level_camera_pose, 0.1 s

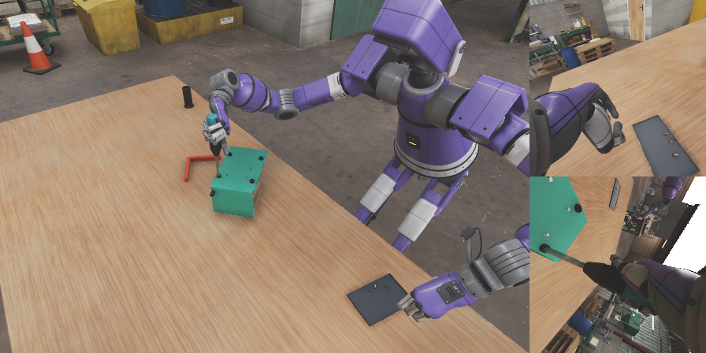R -186 567 812, -69 36 -63, 70 10 -71, 0, tips 64 96 79, 21 34 80, 5 30 73, -11 24 54. L 318 710 405, -15 94 31, 89 0 45, 1, tips 17 -35 107, 18 -59 108, 7 -43 74, -10 -40 66. Base. Camera 845, 0 65 76, 100 0 0
R454642453431536437570510429000t500500500i500500500m500500500r500500500 L580678351485594531589500545001t500500500i500500500m500500500r500500500 B500500500

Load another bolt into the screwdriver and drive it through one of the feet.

R454642454431535437570509429000t500499501i501500493m500501494r500503497 L579678351485594531589500545002
